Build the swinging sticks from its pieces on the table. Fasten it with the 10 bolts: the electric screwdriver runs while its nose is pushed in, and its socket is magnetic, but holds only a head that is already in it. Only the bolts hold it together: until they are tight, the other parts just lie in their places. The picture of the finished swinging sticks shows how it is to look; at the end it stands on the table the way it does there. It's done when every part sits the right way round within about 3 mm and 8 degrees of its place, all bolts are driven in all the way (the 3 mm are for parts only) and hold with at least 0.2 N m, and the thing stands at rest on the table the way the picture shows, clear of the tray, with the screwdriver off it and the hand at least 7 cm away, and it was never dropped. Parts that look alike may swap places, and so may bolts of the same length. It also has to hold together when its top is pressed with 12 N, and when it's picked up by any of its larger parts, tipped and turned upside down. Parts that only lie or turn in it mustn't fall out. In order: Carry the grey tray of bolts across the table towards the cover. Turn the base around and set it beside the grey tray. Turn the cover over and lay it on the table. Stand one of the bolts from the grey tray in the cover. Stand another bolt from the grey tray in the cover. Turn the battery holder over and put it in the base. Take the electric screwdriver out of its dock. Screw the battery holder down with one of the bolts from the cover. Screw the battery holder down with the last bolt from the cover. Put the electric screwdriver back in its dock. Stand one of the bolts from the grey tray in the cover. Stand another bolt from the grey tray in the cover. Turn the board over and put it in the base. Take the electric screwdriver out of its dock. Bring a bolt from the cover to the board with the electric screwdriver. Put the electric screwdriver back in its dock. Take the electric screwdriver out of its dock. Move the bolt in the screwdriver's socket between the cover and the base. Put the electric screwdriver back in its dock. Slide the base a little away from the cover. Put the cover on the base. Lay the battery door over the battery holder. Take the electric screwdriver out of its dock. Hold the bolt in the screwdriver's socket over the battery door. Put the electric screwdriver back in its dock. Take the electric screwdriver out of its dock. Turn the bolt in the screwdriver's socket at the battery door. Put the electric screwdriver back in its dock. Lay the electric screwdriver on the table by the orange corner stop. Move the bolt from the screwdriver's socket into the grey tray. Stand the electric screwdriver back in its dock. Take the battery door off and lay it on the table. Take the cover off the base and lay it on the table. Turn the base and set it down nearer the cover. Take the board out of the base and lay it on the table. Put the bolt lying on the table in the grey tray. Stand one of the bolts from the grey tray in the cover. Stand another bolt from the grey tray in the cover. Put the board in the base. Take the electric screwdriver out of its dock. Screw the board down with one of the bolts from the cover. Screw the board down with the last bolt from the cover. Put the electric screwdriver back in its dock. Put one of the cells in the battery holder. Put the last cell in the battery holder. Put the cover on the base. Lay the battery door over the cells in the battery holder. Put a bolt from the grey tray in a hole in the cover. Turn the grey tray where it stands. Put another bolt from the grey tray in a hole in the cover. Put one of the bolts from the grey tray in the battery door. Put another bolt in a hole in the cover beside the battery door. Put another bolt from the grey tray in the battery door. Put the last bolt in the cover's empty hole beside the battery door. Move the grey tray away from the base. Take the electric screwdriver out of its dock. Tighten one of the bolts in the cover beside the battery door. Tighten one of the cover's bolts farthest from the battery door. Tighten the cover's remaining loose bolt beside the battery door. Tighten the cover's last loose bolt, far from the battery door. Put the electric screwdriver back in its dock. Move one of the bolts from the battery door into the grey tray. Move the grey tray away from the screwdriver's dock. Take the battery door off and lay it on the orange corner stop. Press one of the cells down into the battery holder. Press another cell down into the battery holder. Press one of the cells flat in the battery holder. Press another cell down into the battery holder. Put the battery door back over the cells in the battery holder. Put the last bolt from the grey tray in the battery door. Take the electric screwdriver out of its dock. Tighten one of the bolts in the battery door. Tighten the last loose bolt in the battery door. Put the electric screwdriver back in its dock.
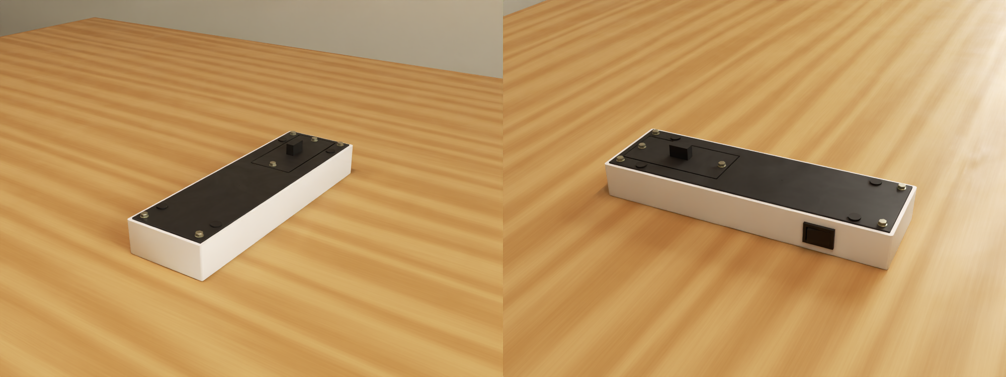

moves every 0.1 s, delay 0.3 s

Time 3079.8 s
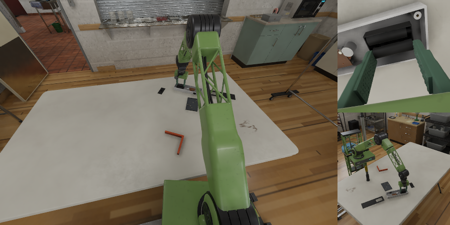C548 R527679500503600509406499535058e534542407 E502548

hold
hold
hold
hold
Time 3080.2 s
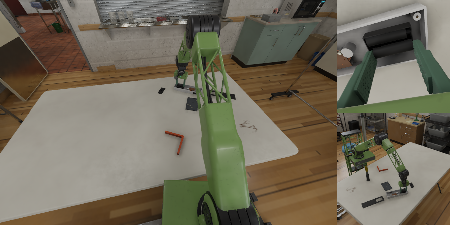C548 R527680500503600509406499535058e534542407 E502548

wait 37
R500501500498500501500
R500502500494500502500
R500503500492500503500
R500502500492501504500
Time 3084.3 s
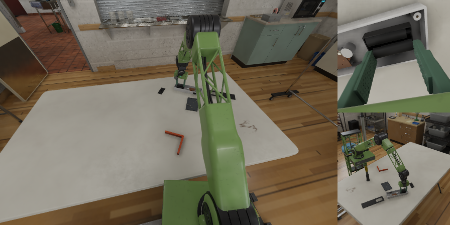C548 R527680500503600509406499535058e534542407 E502548

R500501500494500503500
hold
R500500500
hold
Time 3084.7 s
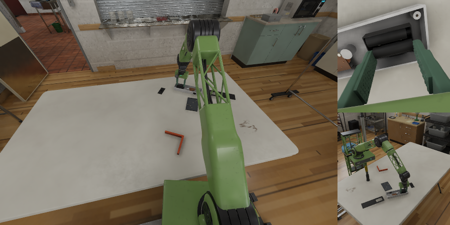C548 R527681500498600498407499536058e536547410 E502548

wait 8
R500501500
hold
R500502500
hold
hold
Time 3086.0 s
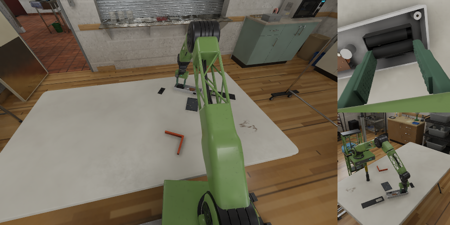C548 R527681500498600497406499535058e536548411 E502548

R500502500
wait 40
R500502500501500500515
R500502500500500500505
hold
R501503500
hold
R501495500
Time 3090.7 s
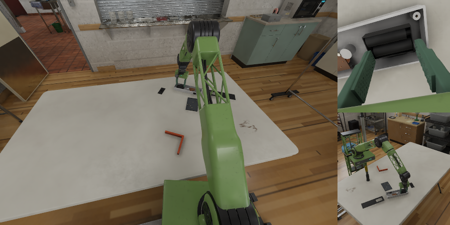C548 R527681500498600497406499535062e536548411 E502548

R501484500
R501476500
R500478501
R500486501
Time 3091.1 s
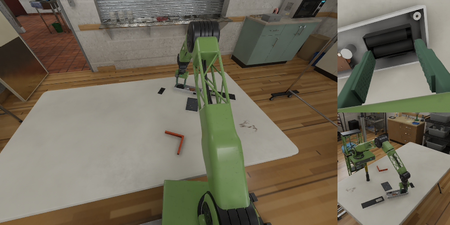C548 R527680499498600497406499535062e536548410 E502548

R500494501
hold
R500500500
hold
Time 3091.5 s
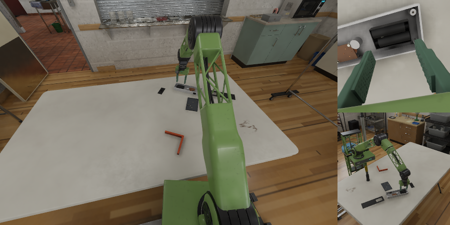C548 R527671500498600497406499535063e536543408 E502548

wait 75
R500500500500501500500
R503500499500507500500
R507499498500513499500
R512499496500519499500
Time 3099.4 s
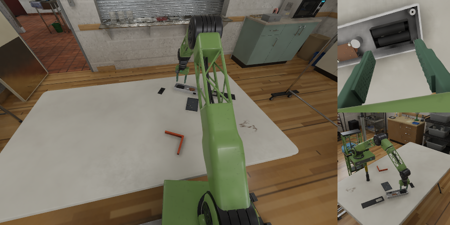C548 R527671500498600497406499535063e536543408 E502548

R515499494500525499500
R518499494500528499500
R518498495500528498504
R517499494500528498500
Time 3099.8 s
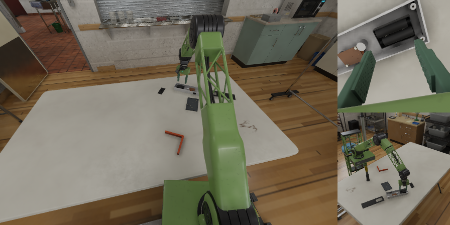C548 R530671499498600497415500552063e538542407 E502548

R517500494500528499500
R518499495500528499500
R518499495500528499500
R517498495500528499500
